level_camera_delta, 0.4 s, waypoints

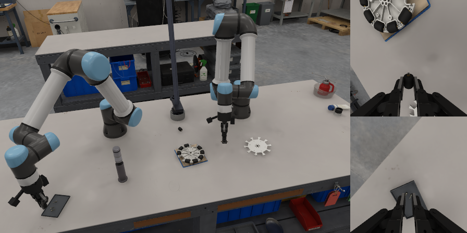R -600 882 676, 0 100 0, -83 0 56, 13. L 239 870 1069, 1 95 -32, 20 31 93, 20. Camera 958, -2 56 83, 100 4 0

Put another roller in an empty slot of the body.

L367506525491512496480
